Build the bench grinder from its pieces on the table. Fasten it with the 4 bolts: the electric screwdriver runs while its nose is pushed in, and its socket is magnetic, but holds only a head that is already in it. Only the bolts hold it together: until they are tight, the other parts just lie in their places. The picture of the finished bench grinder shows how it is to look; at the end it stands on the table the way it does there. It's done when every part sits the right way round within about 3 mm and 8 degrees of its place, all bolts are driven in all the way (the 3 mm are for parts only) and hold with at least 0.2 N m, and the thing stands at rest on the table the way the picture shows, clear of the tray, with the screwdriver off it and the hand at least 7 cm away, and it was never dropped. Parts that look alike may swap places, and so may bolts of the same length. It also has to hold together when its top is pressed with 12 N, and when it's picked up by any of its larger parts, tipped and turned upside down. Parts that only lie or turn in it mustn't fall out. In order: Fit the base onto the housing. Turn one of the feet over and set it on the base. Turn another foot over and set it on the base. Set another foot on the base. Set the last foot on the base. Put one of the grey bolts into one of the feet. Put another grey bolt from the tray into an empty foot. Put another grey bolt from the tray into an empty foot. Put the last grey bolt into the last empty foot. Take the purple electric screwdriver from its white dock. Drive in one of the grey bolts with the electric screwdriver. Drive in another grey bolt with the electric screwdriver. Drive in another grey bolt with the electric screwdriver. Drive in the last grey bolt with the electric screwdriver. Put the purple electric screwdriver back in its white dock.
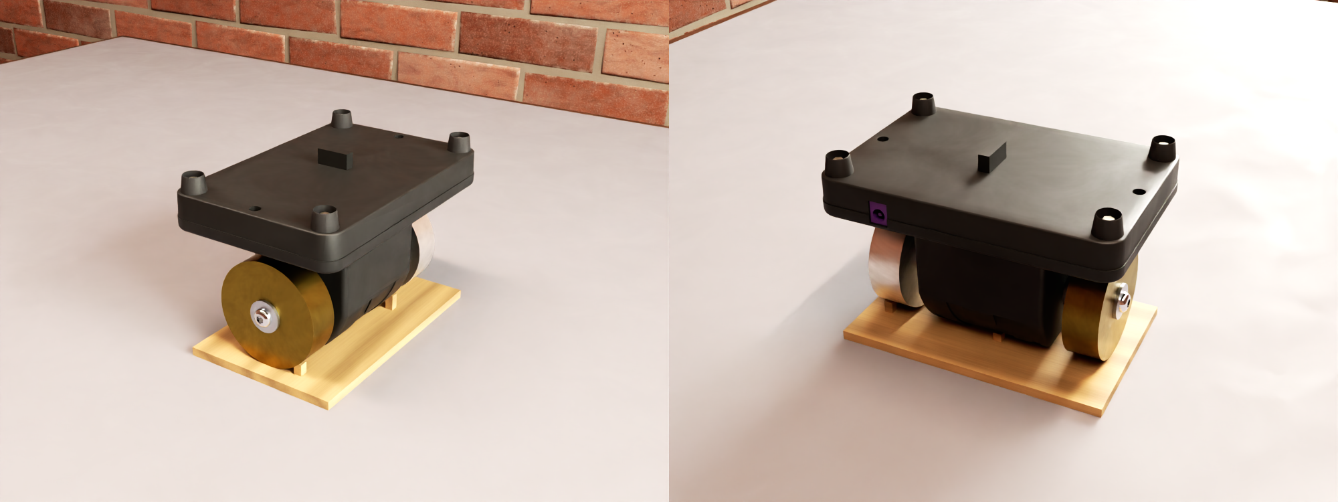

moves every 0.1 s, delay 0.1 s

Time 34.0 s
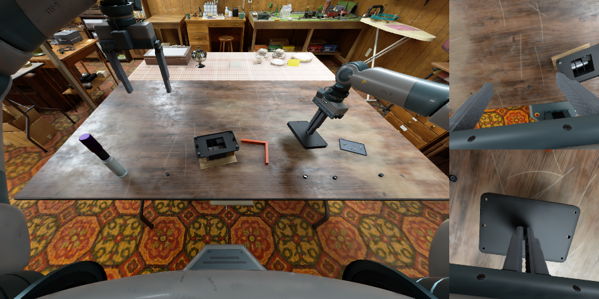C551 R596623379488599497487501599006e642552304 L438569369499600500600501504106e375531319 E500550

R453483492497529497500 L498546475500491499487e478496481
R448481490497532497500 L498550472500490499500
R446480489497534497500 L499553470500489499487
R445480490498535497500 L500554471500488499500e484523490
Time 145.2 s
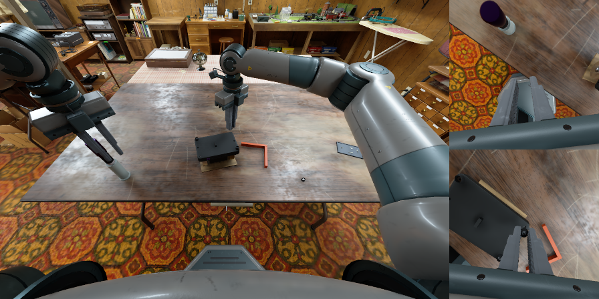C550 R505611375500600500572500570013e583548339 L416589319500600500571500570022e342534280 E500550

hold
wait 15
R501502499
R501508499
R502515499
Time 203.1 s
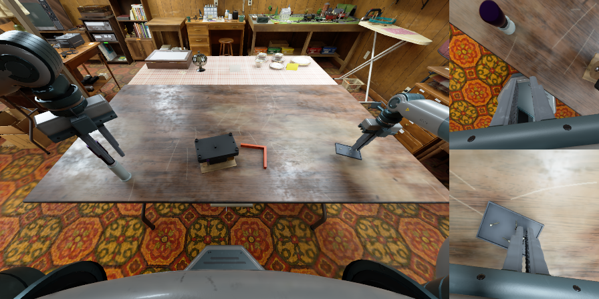C550 R664645375499600503600501493006e652563289 L417592319499600500571500571022e343536279 E500550

R449481501501483508500
R441483500501481509500
R436485499502480509500
R433487500502479510500
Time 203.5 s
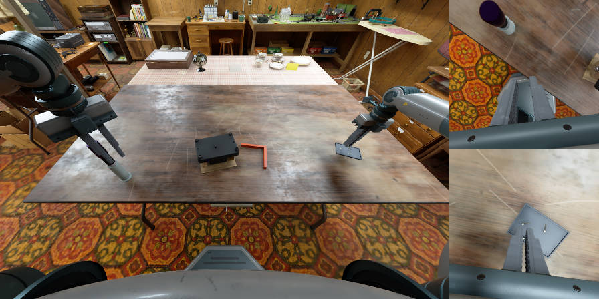C550 R646639375490599503599510513006e653562288 L417592319499600500571500571022e343536279 E500550

R432489500503479510500
R432488500503479511500
R432487500504479510500e495500509
R432485500505479510500
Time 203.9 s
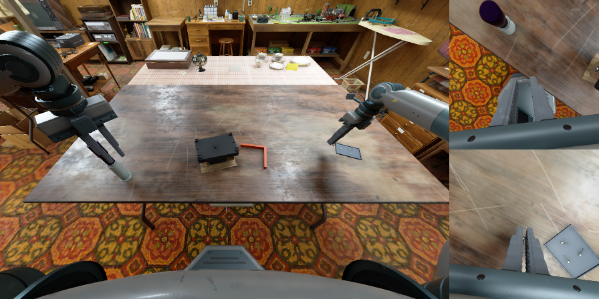C550 R623635376478598502591520538006e652563290 L417592319499600500571500571022e343536279 E500550

R432485499506480510500
R432484498506480511500
R434485497506480511500
R435485498507480510500
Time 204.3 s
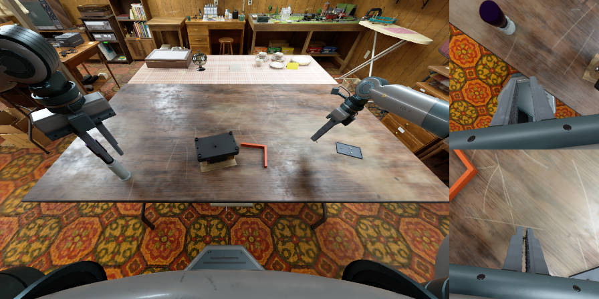C550 R603629376468595502578525557006e650561293 L417590319500600500571500571022e343535279 E500550

R436485498508481510500
R435485499509481510500
R435485499509481510500
R435486499510481510500
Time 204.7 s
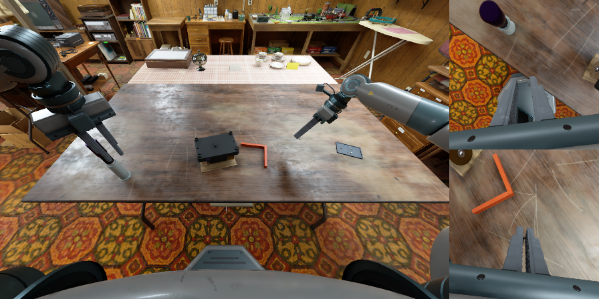C550 R580625375457590501559527576006e647563297 L417590319500600500571500571022e343535279 E500550

R436486500510482510500e483507519
R436485499511482511500
R435484499511482511500
R436485499512483510500
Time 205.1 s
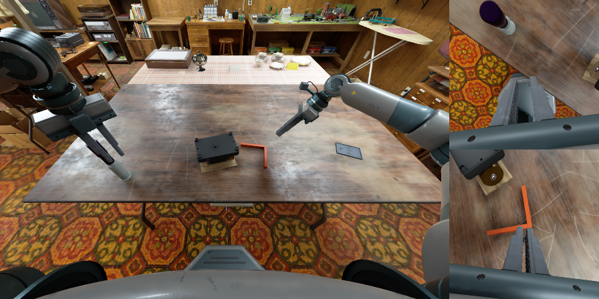C550 R555620375445583501535522591006e640568305 L417591319499600500571500571022e343535279 E500550

R436484500513483510500
R437485499513484510500
R441486499512485510500
R449488498511488508500e479508517
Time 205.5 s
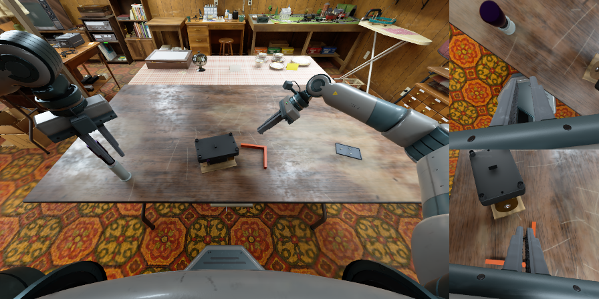C550 R533616375436576500513511599006e632573312 L417592319500600500571500571022e343536279 E500550

R459489498509490507500
R471492498507493505500
R482495498
R491497499502498502500
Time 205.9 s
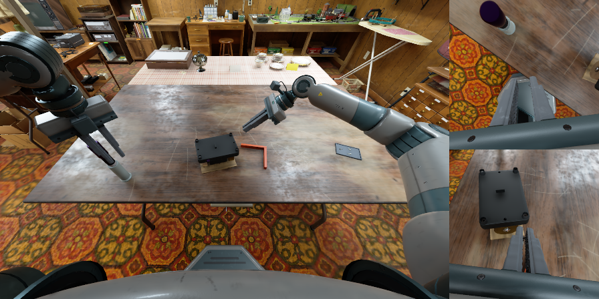C551 R519617371430571500502501600006e627579312 L416597316500600500571500570022e342540276 E500550

hold
hold
hold
hold
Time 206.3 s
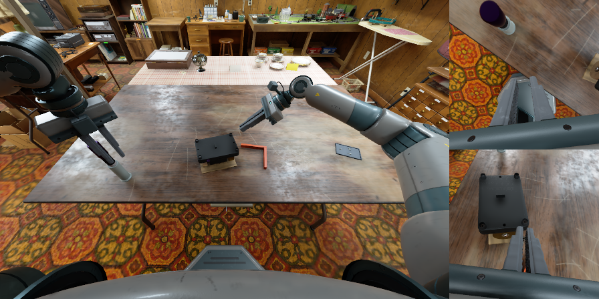C551 R517617371429571500501500600006e626579312 L416597316500600500571500570022e342540276 E500550

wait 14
R500499499500500501500
R498499499500500503500
R495498500500500507500
R491498500500500512500
R488497500500500518500
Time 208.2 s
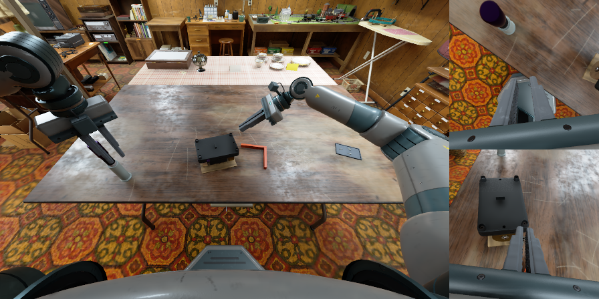C551 R515617372424565500500501600006e626582311 L416597316500600500571500570022e342540276 E500550

R485498499501500524500
R483498499501501528500
R482498499500501530500
R483498500500501529500
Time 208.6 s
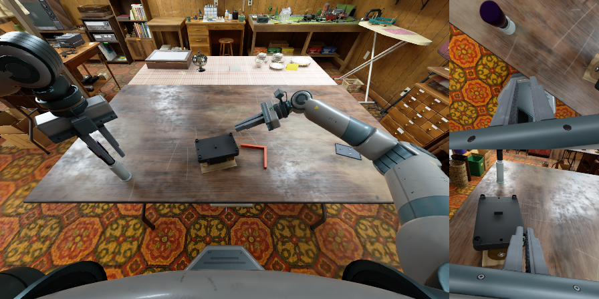C551 R510616372410544500500500600006e626592307 L416597316500600500571500570022e342540276 E500550

R485500501500501526500
R488502500500501521500
R493504500501501515500
R496504499501500509500
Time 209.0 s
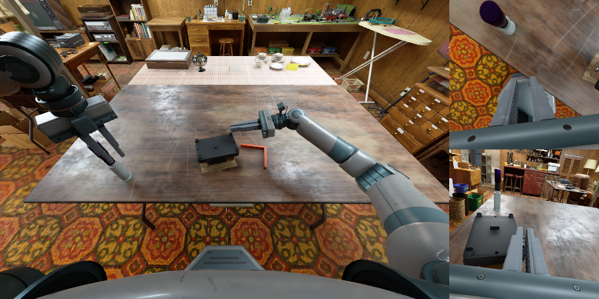C551 R505617372401515501501501600006e619612300 L416597316500600500571500570022e342540276 E500550

R498503499
R499503499
hold
hold
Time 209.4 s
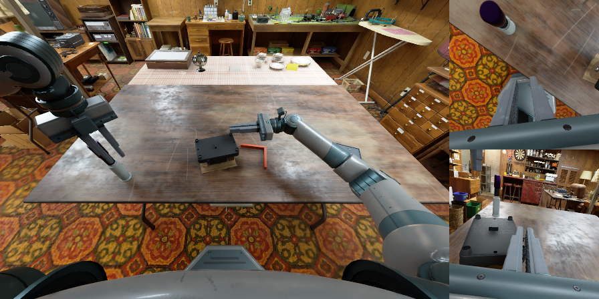C551 R504619372401511501501500600006e618615300 L416597317500600500571500570022e342540276 E500550

R501501498
hold
R501501499
R500500499
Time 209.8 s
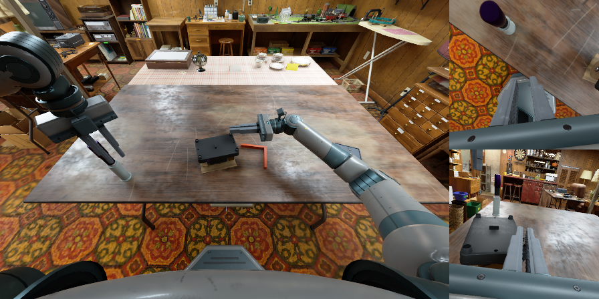C551 R505619372401511501501500600006e618615299 L416597317500600500571500570022e342540276 E500550

R500500499
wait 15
R501500498
R501501498
hold
hold
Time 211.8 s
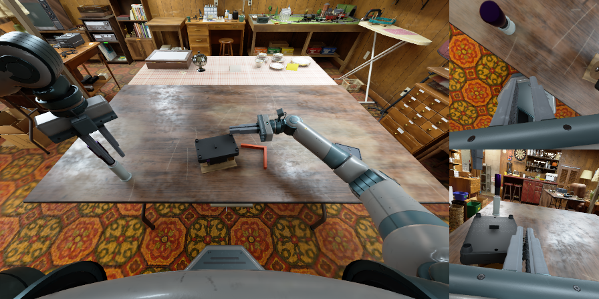C551 R505620372401511501501500600006e618615299 L416597316500600500571500570022e342540276 E500550

R501500499
hold
R501501499
hold
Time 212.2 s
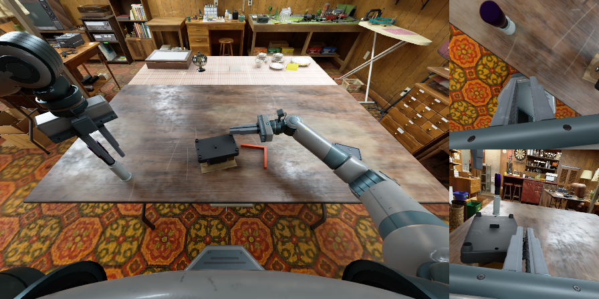C551 R505620372401511501501500600006e618616299 L416597317500600500571500570022e342540276 E500550

hold
R500500499
R500501499
hold
hold
R500499499
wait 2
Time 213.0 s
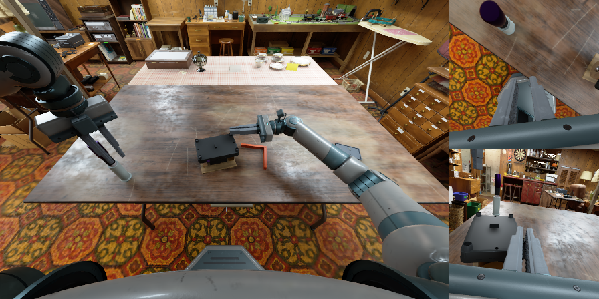C551 R505620372401511501501500600006e618616299 L416597317500600500571500570022e342540277 E500550

hold
hold
hold
hold
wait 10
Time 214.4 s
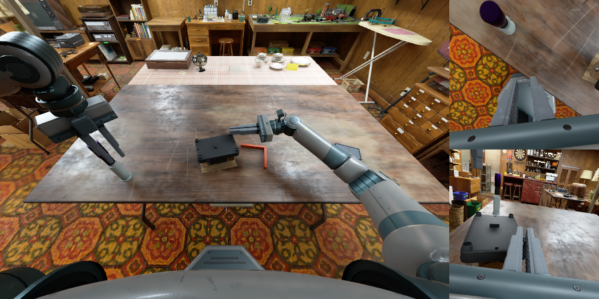C551 R505620372401511501501500600006e618616299 L416597317500600500571500570022e342540276 E500550

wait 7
R501500498
hold
R502501498
hold
R502500499
